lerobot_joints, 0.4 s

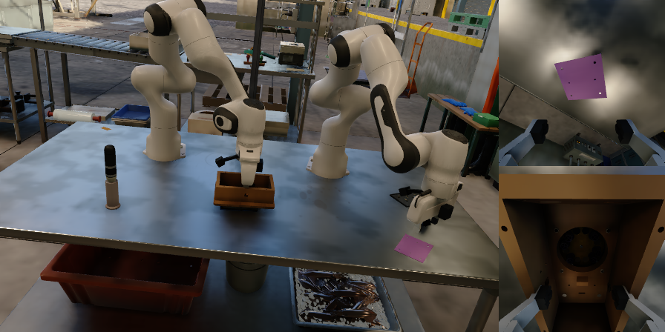R joints 13 24 31 131 -20 32 -35, 418 17 851, -5 -1 -100, -99 -9 5, 71. L joints 15 33 -36 116 30 40 -1, 616 571 867, 0 0 -100, -64 77 0, 80. Camera 1668 50 1460, -91 -2 -40, -6 99 9
{"right_j1.pos": 13.0, "right_j2.pos": 24.0, "right_j3.pos": 31.4, "right_j4.pos": 131.1, "right_j5.pos": -20.5, "right_j6.pos": 32.3, "right_j7.pos": -35.0, "right_grip.pos": 89, "left_j1.pos": 14.8, "left_j2.pos": 33.2, "left_j3.pos": -36.4, "left_j4.pos": 116.2, "left_j5.pos": 30.4, "left_j6.pos": 40.1, "left_j7.pos": -1.1, "left_grip.pos": 100}

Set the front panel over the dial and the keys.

{"right_j1.pos": 15.5, "right_j2.pos": 23.5, "right_j3.pos": 29.1, "right_j4.pos": 132.6, "right_j5.pos": -24.5, "right_j6.pos": 28.9, "right_j7.pos": -31.5, "right_grip.pos": 92, "left_j1.pos": 14.9, "left_j2.pos": 33.3, "left_j3.pos": -36.4, "left_j4.pos": 116.2, "left_j5.pos": 30.3, "left_j6.pos": 40.1, "left_j7.pos": -1.1, "left_grip.pos": 100}
